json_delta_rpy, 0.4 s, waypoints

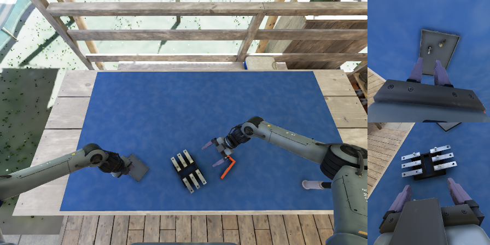R 343 -141 108, -38 64 -67, 86 50 -1, 94. L 280 305 52, -6 -8 -99, 79 -62 1, 30. Base. Head 0 68. Camera 217 0 904, 37 0 -93, 0 -100 0

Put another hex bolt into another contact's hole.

{"left": {"position": {"x": 0.2, "y": 3.2, "z": -5.7}, "rotation": {"roll": 1.1, "pitch": 0.0, "yaw": 1.3}}}
